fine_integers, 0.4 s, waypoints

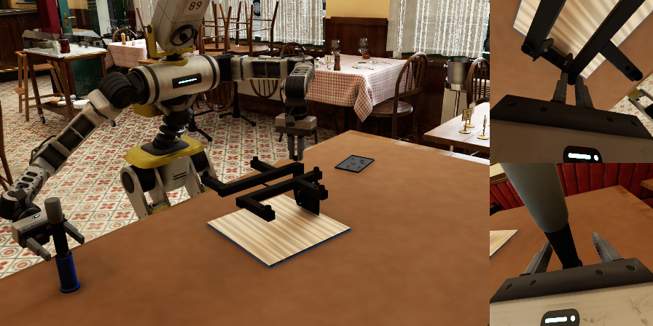R 386 -591 125, 95 16 -25, 17 -99 0, 78. L 505 87 182, -1 1 -100, -96 -28 0, 16. Base. Camera 1385 -926 690, -69 63 -37, 69 73 -4
38553,-59114,12532,-24015,-2080,-18562,7770,50475,8728,18222,-25139,18830,131,1582,0,0,0

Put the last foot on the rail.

38459,-59084,11411,-24050,-2062,-18524,7770,50514,8704,17648,-25160,18846,114,0,-13,-6,1
